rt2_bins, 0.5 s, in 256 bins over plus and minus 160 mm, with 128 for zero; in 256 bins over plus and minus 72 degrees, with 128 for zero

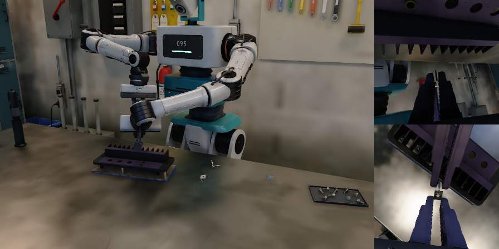R 416 -13 120, 14 5 -99, 74 -66 7, 12. L 447 21 115, -57 -63 -53, 72 -70 5, 8. Base. Camera 1260 807 495, -78 -55 -29, -57 82 0

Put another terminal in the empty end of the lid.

0 130 126 127 129 129 125 255 136 149 152 128 128 128 199 128 128 128
